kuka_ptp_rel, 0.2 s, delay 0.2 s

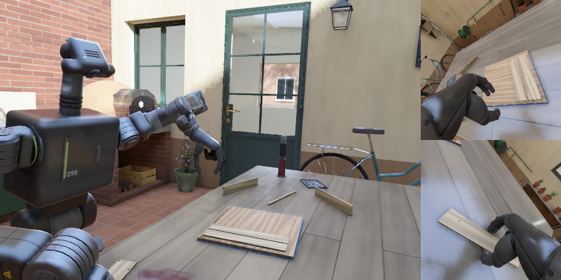R joints 83 58 -77 80 93 -51 -19, 606 -328 781, -1 0 -100, 81 59 -1, 58, tips 15 11 124, 24 84 125, 6 84 125, -10 40 66, -21 39 60. L joints 141 60 -111 139 79 -95 103, 397 253 954, -1 0 -100, -87 -50 1, 39, tips 15 -20 124, 24 -74 126, 6 -74 126, -10 -40 66, -21 -39 60. Torso joints 180. Base. Camera 869 -653 1198, -45 88 -14, 89 46 3

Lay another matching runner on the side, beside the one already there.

R: PTP_REL {A1 0.05, A2 -0.05, A3 0.03, A4 -0.20, A5 0.22, A6 -0.32, A7 -0.24}
R: GRIP(45.1)
R: SET_thumb({thumb_x -0.7, thumb_y -5.2, thumb_z 0.1})
R: SET_index({index_x 0.0, index_y -1.8, index_z 0.0})
R: SET_middle({middle_x 0.0, middle_y -0.5, middle_z 0.0})
R: SET_ring({ring_x 0.0, ring_y 0.0, ring_z -0.1})
R: SET_little({little_x 1.0, little_y 0.0, little_z 0.8})
